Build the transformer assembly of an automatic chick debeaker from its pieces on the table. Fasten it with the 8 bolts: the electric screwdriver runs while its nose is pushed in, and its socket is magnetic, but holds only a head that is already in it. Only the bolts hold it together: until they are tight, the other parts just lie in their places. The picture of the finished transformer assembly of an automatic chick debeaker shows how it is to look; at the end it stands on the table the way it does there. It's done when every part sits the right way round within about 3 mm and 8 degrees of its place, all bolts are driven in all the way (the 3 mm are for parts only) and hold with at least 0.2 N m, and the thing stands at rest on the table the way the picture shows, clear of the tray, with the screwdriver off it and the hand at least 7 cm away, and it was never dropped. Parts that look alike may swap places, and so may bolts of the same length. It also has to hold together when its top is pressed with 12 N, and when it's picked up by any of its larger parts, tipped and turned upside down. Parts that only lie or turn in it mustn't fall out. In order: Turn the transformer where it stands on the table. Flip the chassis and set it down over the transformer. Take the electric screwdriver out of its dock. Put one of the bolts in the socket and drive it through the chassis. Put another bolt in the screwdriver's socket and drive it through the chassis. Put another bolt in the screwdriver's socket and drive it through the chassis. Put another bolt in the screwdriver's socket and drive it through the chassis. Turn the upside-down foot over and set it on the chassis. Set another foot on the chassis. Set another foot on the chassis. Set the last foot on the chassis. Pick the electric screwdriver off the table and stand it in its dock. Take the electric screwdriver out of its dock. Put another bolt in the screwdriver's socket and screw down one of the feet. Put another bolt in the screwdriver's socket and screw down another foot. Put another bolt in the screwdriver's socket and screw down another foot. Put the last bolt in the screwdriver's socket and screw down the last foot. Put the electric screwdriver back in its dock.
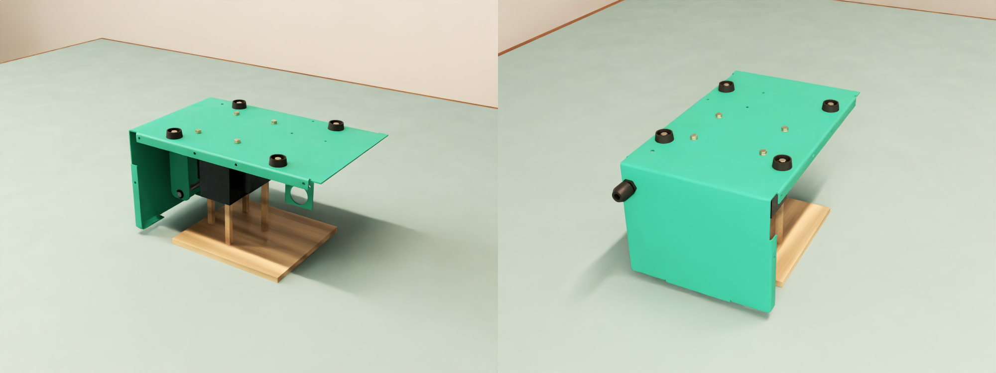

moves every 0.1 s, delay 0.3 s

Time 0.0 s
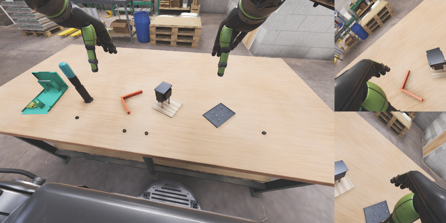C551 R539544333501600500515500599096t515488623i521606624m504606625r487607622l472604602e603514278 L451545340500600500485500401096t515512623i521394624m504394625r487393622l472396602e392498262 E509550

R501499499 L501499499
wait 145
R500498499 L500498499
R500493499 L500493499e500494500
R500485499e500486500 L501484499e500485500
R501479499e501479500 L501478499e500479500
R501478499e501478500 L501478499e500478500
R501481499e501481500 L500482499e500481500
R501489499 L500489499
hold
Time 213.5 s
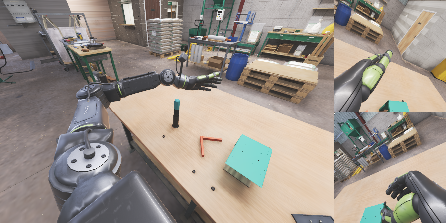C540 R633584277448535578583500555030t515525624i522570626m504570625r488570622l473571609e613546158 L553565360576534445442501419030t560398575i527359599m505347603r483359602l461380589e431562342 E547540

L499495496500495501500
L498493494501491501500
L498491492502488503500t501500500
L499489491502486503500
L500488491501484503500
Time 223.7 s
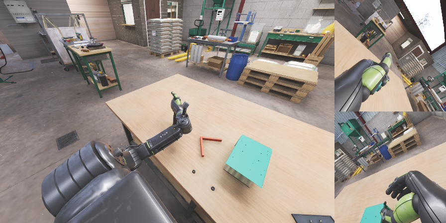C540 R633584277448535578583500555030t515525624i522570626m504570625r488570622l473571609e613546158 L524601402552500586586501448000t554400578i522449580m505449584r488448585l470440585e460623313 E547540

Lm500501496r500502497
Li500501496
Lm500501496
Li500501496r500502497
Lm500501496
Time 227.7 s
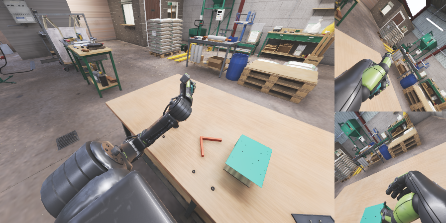C540 R633584277448535578583500555030t515525624i522570626m504570625r488570622l473571609e613546158 L539565375586505552552495415000t554400578i522458575m505458578r489458579l471449582e460618321 E547540

L517493462500518499500r500501495l500501499e497498503
L517494462500518500500i500499494m500499494
L517494463501518500500l500501499e500497506
L519494463501518500500m500499494
L519494463501518500500i501499494
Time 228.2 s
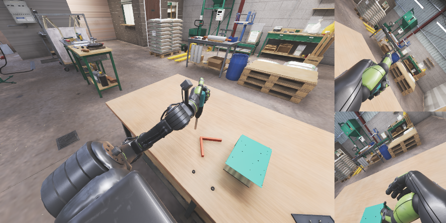C540 R633585277448535578583500555030t515525624i522570626m504570625r488570622l473571609e613546159 L551563353598502521521495402000t554400578i522459575m505460578r489459579l471450582e459618321 E547540

L519493463501518499500m500499494l501501499e506495507
L518493463501518499500r500500495
L518494463501518500500m500499494
L518494462501518500500i500499495m500499494l500501498
L518494463501517500500i500499495m500499494r500500496e515494507
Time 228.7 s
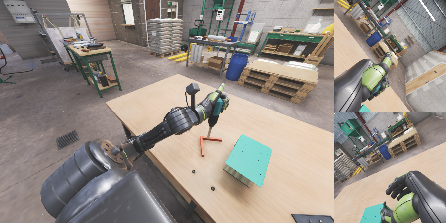C540 R633584277448535578583500555030t515525624i522570626m504570625r488570622l473571609e613546159 L562560331599501488488497401000t554400578i522460574m505460577r489460578l471451582e462617323 E547540

L516495467501515500500
L513495473501513500500i500499495m500499494r500500496l500501499
L509496481501509500500
L505497488501505500500i500499495r500500495
L501497494500503500500m500499494l500501498e502496505
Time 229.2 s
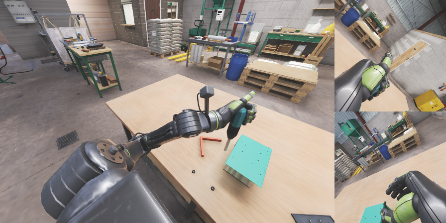C540 R633585277448535578583500555030t515525624i522570626m504570625r488570622l473571609e613546159 L572557310591500458458498409000t554400578i522460573m505461576r489460577l471452581e470615325 E547540

Li500499495
L498499501501500501500r500500495
Li500499495m500499494
Ll500501498
Lm500499494 B500499500
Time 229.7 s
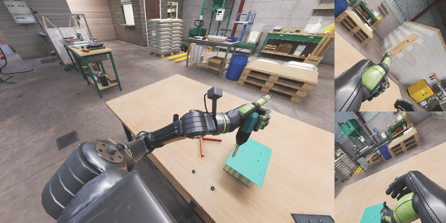C540 R633584277448535578583500555030t515525624i522570626m504570625r488570622l473571609e613546159 L575556304586499449449499414000t554400578i522461572m505462575r489461576l471453580e473613326 E547540

Li500499495m500499493r500500495 B500490501
B500477502
Li500499494l500501498 B501464503
Lr500500495 B501457503
B500456503
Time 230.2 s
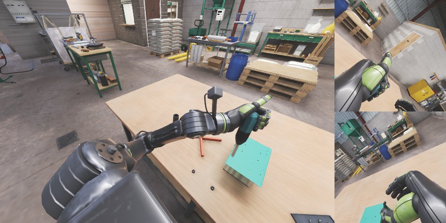C540 R633584277448535578583500555030t515525624i522570626m504570625r488570622l473571609e614546157 L575557303586499449449499414000t554400578i522462572m505463575r489462576l471453580e474613325 E547540

Ll500501498 B500462502
Lr500500495 B501475502
hold
Lm500498493
Ll500501498
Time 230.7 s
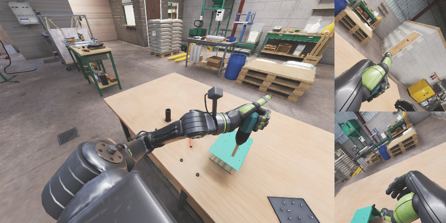C539 R633585277448534578583500555030t515525624i522570626m504570625r488570622l473571609e612546160 L575557304586500449449499414000t554400578i522462571m505463574r489463575l472454579e471613328 E547540

hold
hold
Li500498494r500500495
L500499499501500501500
L498499501
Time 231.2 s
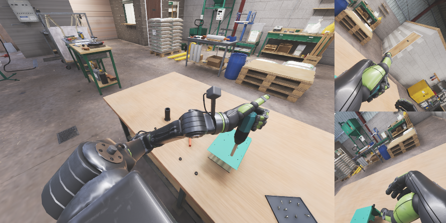C540 R633584277448535578583500555030t515525624i522570626m504570625r488570622l473571609e614546158 L575557304586499449449499414000t554400578i522463570m505464573r489463575l472455579e473613325 E547540

Li500498494l500501498
hold
hold
Lm500498493 E497501
Li500498494 E479504
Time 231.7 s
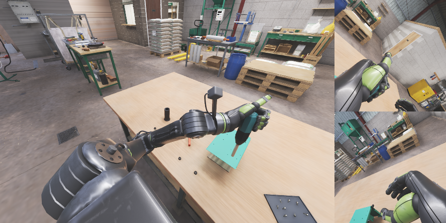C540 R633584277448535578583500555030t515525624i522570626m504570625r488570622l473571609e613546159 L575557304586500449449499414000t554400578i522463570m505464573r489464574l472455579e472613326 E547540

E449508
Lr500500495l500501498 E416514
E390518
Li500498494 E378520
E383519
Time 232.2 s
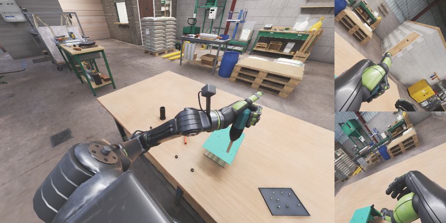C541 R629584287442535574579500562030t515525624i522570626m504570625r488570622l473571609e618546168 L569556309590500456456500410000t554400578i522463570m505464573r489464574l472456578e465613324 E542541

E405515
E440509
Lr500499495
hold
hold
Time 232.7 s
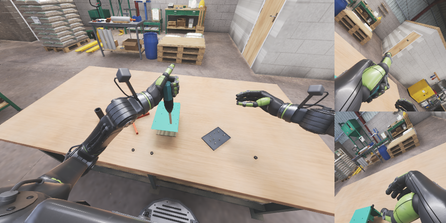C546 R573582350411535528530500595030t515525624i522570626m504570625r488570622l473571609e632543245 L511554334599500514514500401000t554400578i522464569m505464573r489464574l472456578e417611288 E508546

hold
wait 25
Rt500496501i499504501m500497499
Rt500486502i498516502m501484488r500490495l501496499
Rt500474501i496527500m501477472r501477479l504479490
Rt501469498i495529497m502479457r502472459l507468471
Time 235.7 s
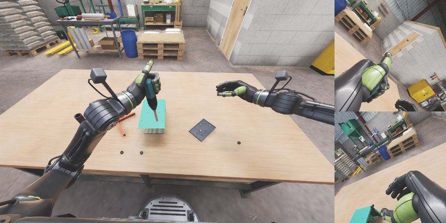C547 R561582357408535519520500598030t515525624i521570626m504570625r488570622l473571609e630543259 L500554335597500524524500403000t554400578i522464569m505464573r489464574l472456578e412610279 E502547

Rt501477496i496520496m501489467r502483454l505474456
Rr501494472l502490463
Rt500495499m500499494r500499489l500499483
Rm500501495r500500498l500502495
Rr500500498l500501498
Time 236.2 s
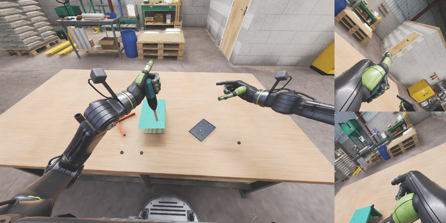C547 R561582357408535519520500598068t516491624i516604624m506543580r490540574l479537571e630543259 L500554335597500524524500403000t554400578i522464569m505464573r489464574l472456578e412610279 E502547

Rr500500498
Rr500500498
Rr500500498l500500499
hold
hold
Rr500501499
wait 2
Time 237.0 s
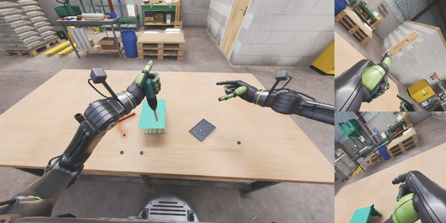C547 R561582357408535519520500598072t515488623i516605624m506544574r490540566l478539559e630543259 L500554335597500524524500403000t554400578i522464569m505464573r489464574l472456578e412610279 E502547

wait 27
R498499501502501498500
R496499504503501496500
R494500507504502494500
R492500509505503491500
R491501509506504489500
R490501510506504488500
R490503511506504487500e496510511
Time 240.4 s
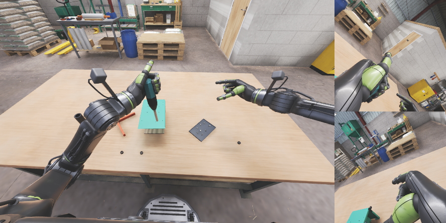C547 R560582359410539522522495597072t515488623i516605624m506544574r490540566l478539559e629544260 L500554335597500524524500403000t554400578i522464569m505464573r489464574l472456578e412610279 E502547

R491504511506504485500e496514511
R492506509505505483500e496516511 Le500499499
R492505508504505482500e495516512
R495508506502505482500e495519511 Le499498498
R496512502500504481500e494522510
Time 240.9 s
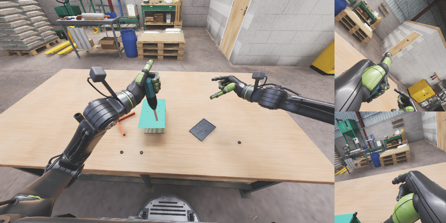C547 R556584366424556533526479594072t515488623i515606624m506544574r490540566l478539559e627548265 L500553335597500524524499403000t554400578i522464569m505464573r489464574l472456578e412610280 E502547

R499509499498504481500e494521508
R502514494496503481500e494524507 Le499501502
R505514491494502482500e495524505
R507515488492501482500e494525504
R509513485491499483500e494523502
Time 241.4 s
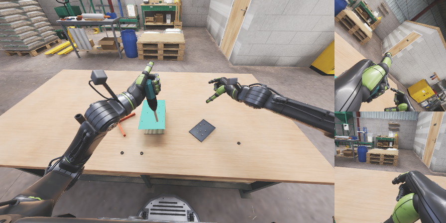C547 R554593369450577539524468592072t515488623i515606624m506544574r490540566l478539559e624560271 L500555335597500524524499403000t554400578i522464569m505464573r489464574l472456578e412611278 E502547

R511515482490498484500e495522499
R512515479489498486500e495523498
R513513479489498488500e495521497
R512512479489497489500e495519497
R511510480489496491500e495516497
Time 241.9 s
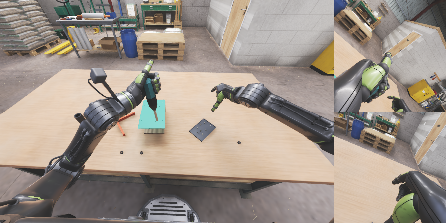C547 R560601362478594526514476596072t515488623i515606624m506544574r490540566l478539559e622572272 L500554335597500524524499403000t554400578i522464569m505464573r489464574l472456578e412611279 E502547

R510509482490496492500e496514497
R508507485493497494500e497511497
R506504487494498496500e498508498
R504501491496499497500
R501500496
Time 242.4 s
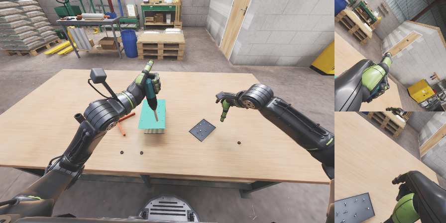C547 R568608350496600506506494600072t515488623i515606624m506544574r490540566l478539559e620582269 L500554335597500524524500403000t554400578i522464569m505464573r489464574l472456578e412611279 E502547

hold
hold
hold
hold
hold
hold
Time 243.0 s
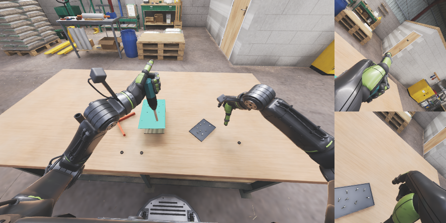C547 R570609347500600500504500600072t515488623i515606624m506544574r490540566l478539559e619583269 L500554335597500524524499403000t554400578i522464569m505464573r489464574l472456578e412610279 E502547

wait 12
R500498499
R500496499t500506501i500494501
R499494499500501500500t500516501i500482498
R497493499500502501500t500516498i500483496
R494495499500505502500t500513494i500484488
R492499500501508504500t500512487i501488485
R490505501501512505500t500511485i501489488
R488510502501515506500t501512489i501490495
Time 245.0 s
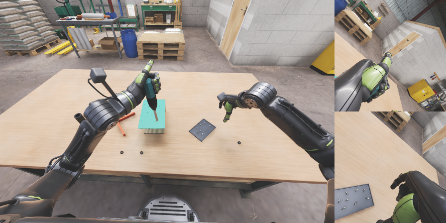C547 R569607347499600500506500600046t516504623i516587621m506544574r490540566l478539559e619583269 L500554335597500524524500403000t554400578i522464569m505464573r489464574l472456578e412611279 E502547

R486511502502516507500t501512494i501490499
R486509502502517507500i501488500
R486506501502517506500t501509499i501495500
R486503501503518506500t501506500i501495500
R486504501504517506500t500505500i500497500
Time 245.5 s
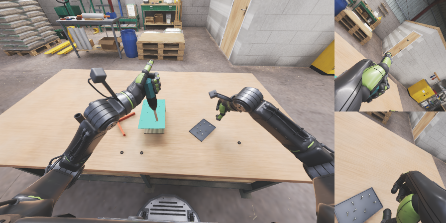C547 R563611348489599504531500595019t517522607i517569608m506544574r490540566l478539559e615588272 L500554335597500524524499403000t554400578i522464569m505464573r489464574l472456578e412611279 E502547

R486507502504516506500t499499499i500496498r500500499
R487514501504515505500t500506497i502488495m500500497r500500497l501500498
R489523500503513504500t502514492i504482490
R490534500503511503500t503518491i504483490m500500497r500500497l501500497
R491541501503510503500t500495503i498509505m500500503r500500502l500500502
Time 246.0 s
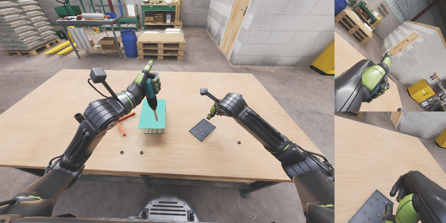C547 R555615350480597515560500580008t517529606i518561607m506543574r490540566l478539559e606596276 L500554335597500524524499403000t554400578i522464569m505464573r489464574l472456578e412610279 E502547

R493542501503508502500t499495505m500500502r500500502l500500502
R494536501502506502500m500500502
R496527500502504501500m500500501r500500501l500500501
R497518499501503501500
R499509499
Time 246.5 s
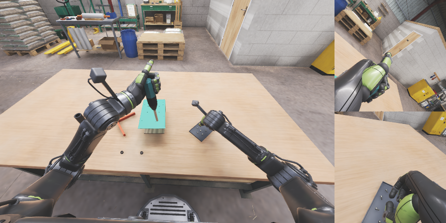C547 R551635351478595524574500568002t518534606i518559607m506543573r490540565l479539559e599607272 L500554335597500524524499403000t554400578i522464569m505464573r489464574l472456578e412611279 E502547

R499502499501501500500
Re501497502
R500498499500500500500
hold
R500499499
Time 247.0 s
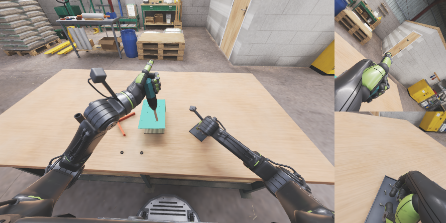C547 R550643351478594526576500564004t517533607i518561608m506543574r490540566l478539560e596611270 L500554335597500524524499403000t554400578i522464569m505464573r489464574l472456578e412611279 E502547

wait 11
R500500499
R499503500
R499507501500499500500
R498509501500498500500
R498511501
R498512501500499500500
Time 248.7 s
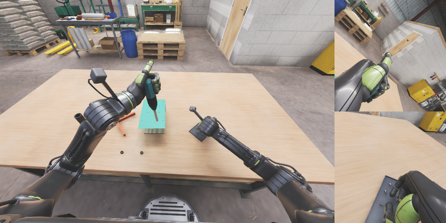C547 R549643352478594526576500565004t517533607i518561608m506543574r490540566l478539560e596610270 L500554335597500524524499403000t554400578i522464569m505464573r489464574l472456578e412611279 E502547

R498511501500499500500
R499508500
R500505499
R500503499
hold
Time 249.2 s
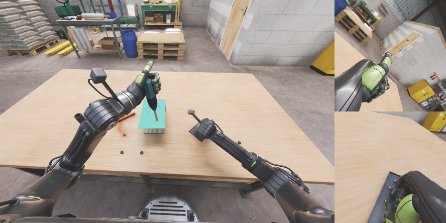C547 R549650353477594525575500566004t517533607i518561608m506543574r490540566l478539560e595612269 L500554335597500524524499403000t554400578i522464569m505464573r489464574l472456578e412611279 E502547

hold
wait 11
R500500499
R500502499
R500504499500499500500
R500503499
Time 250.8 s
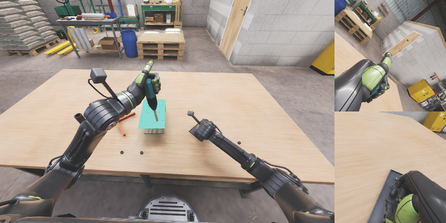C547 R548652353477594525575500567004t517533607i518561608m506543574r490540566l478539560e595612269 L500554335597500524524499403000t554400578i522464569m505464573r489464574l472456578e412611279 E502547

R500503499t500499500
hold
R500502499
R500501499t500499501i500501501
hold
R500500498t500501501i500499501
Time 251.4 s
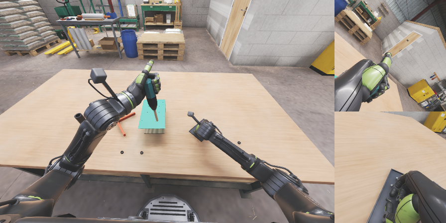C547 R549653353477594525574500567004t518533606i518560607m506543574r490540566l478539560e595612269 L500554335597500524524500403000t554400578i522464569m505464573r489464574l472456578e413611279 E502547

Rt500504501i500496501
hold
Rt500504500i501495500
R500501499i501495500
Ri501495500
Rt499502500i500496500
Rt500499500i500499500
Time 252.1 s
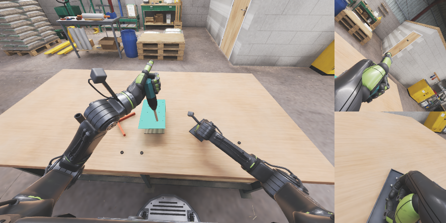C547 R549653353477594525574500567000t518537606i519556608m506543574r490540566l478539560e595612269 L500554335597500524524499403000t554400578i522464569m505464573r489464574l472456578e412611279 E502547

Rt500502498i500497498m500500498r500500498l501500498
Rt500503498i500496497m500500497r500500497
Ri501496498m500500497l501500497
Rm500500497r500500497
Rm500500497r500500497l501500497
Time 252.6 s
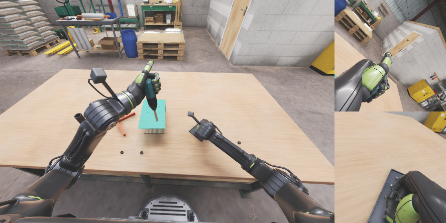C547 R549653353477594525574500567000t518539605i519551607m506543573r490540565l479539559e595612269 L500554335597500524524499403000t554400578i522464569m505464573r489464574l472456578e412611279 E502547

Ri500497499m500500497r500500497
Rm500500497r500500497l500500498
Rt500503499m500500497r500501497l500500498
Rm500500497
Rr500501498l500501498e445545464
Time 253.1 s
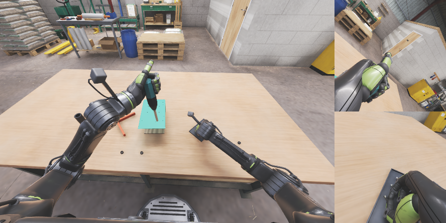C547 R549653353477594525574500567000t518539605i520550607m506543568r490540561l479539555e595612269 L500554335597500524524499403000t554400578i522464569m505464573r489464574l472456578e412611279 E502547

Rm500501498
Rt500503499r499501499l500501499
R503497497m500501500r499502500l500501500
R501497500
R501496500m500500501r500501501l500500501
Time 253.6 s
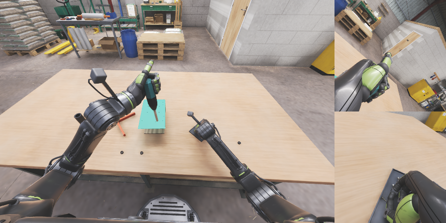C547 R548653353477594525574501567000t518539605i519550607m506544564r490541558l479540552e583623261 L501554335597500524524499403000t554400578i522464569m505464573r489464574l472456578e413611279 E502547

R500492500i500498499m500500501r500500501
R499488499m500500502
R499487499t500502499l501500501
R500488499
R501490500r500499501
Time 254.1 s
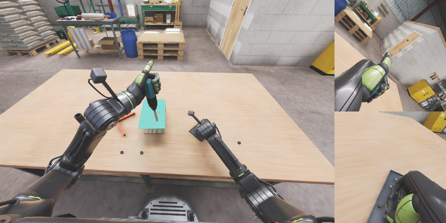C547 R549651353477594525574500567000t518539606i519550607m506544565r490542558l478541553e581623260 L500554335597500524524499403000t554400578i522464569m505464573r489464574l472456578e412611279 E502547

R501493499
R500495499
hold
hold
hold
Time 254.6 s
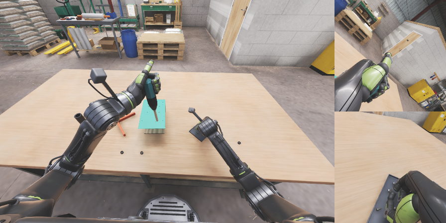C547 R549646353477594525574500567000t518539606i519550607m506544566r490541559l479541554e581623261 L500554335597500524524499403000t554400578i522464569m505464573r489464574l472456578e412611279 E502547

hold
Rm500500501
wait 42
R500499498500501500500i500499499l500500501
R500498497500503500500t500499500i500503500m500500502r500500502l500500502
R499496494501505500500t500495501i499508501m500501504r500499505
R499495491501508500500t500494501i499510501m500499506l501498504
R499495487500511500500r500499504l500498504
R499494485500513499500m500499503r500500502
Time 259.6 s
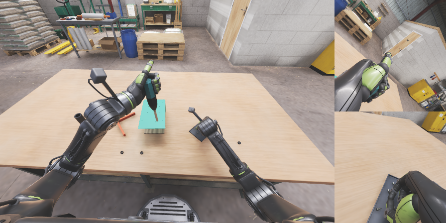C547 R549645352478594526575500566000t518539606i519551607m507544567r490541560l479541555e581623261 L500554335597500524524499403000t554400578i522464569m505464573r489464574l472456578e412611279 E502547

R499495484500514499500e489503500
R499496485500513500500
R499498488500511500500
R499500492499508500500
R499500495499504500500
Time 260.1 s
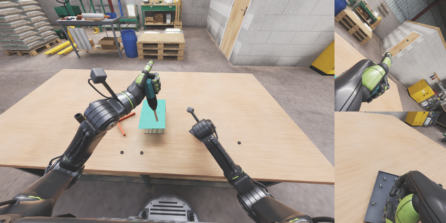C547 R548643346484594530587499549004t518533607i518561608m507543574r490540566l478539559e575625260 L500554335597500524524499403000t554400578i522464569m505464573r489464574l472456578e413611279 E502547

hold
hold
hold
hold
hold
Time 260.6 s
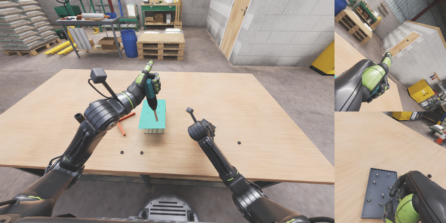C547 R548643343488594531593500538004t518533607i518561608m507543574r490540566l478539559e572626259 L500554335597500524524499403000t554400578i522464569m505464573r489464574l472456578e413611279 E502547

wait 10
R500500499501501500500
R500502500501502500500
R499506501500502500500
R499509501500503500500
R499511501500503500500
R499512501500503500500
R499511501
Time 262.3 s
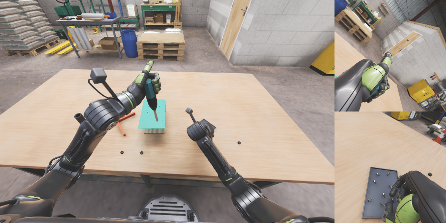C547 R548645343489594532594499535004t518533607i518561608m507543574r490540566l478539559e571627259 L500554335597500524524499403000t554400578i522464569m505464573r489464574l472456578e413611279 E502547

R499508501500501500500
R500505500
R500502499
hold
hold
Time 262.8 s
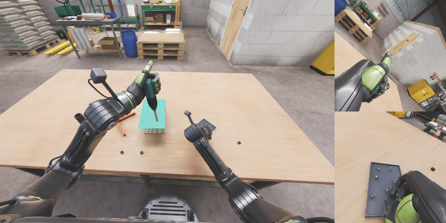C547 R547651344490594532595499532004t518533607i518561608m507543574r490540566l478539559e569627259 L500554335597500524524499403000t554400578i522464569m505464573r489464574l472456578e413611279 E502547

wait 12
R500501499
R500503499
R500503499
R500504499
hold
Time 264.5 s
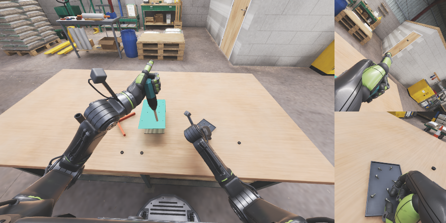C547 R547652344490594532595499532004t518533607i518561608m507543574r490540566l478539559e569627258 L500554335597500524524499403000t554400578i522464569m505464573r489464574l472456578e413611279 E502547

R500502499t499503501i500496500
Rt499504501i500495500
R501501499i500495500
R501501499i501495500
Ri501495500
